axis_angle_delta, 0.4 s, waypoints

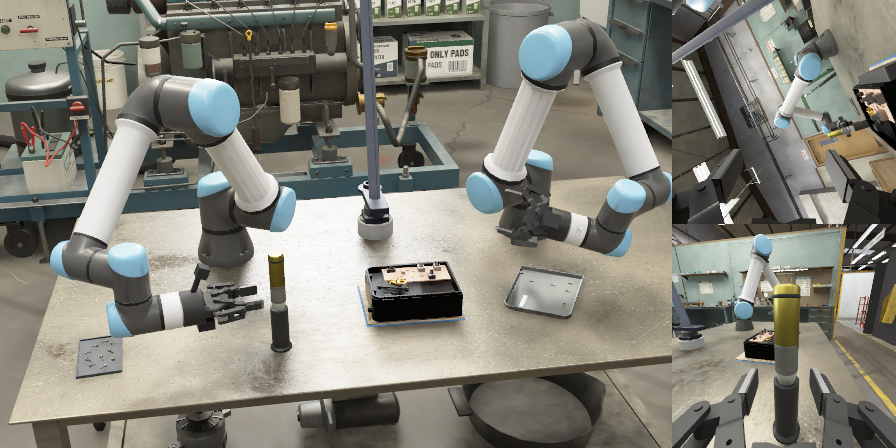R 541 -367 136, -17 98 -1, 98 17 0, 57. L 354 253 205, -25 -93 27, 43 -35 -83, 85. Camera 2127 -376 1045, -90 11 -43, 14 99 -3

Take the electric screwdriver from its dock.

right position: -0.7 5.7 0.1; rotation: -0.60 -0.13 -0.79 0.2
left position: 0.0 0.0 0.0
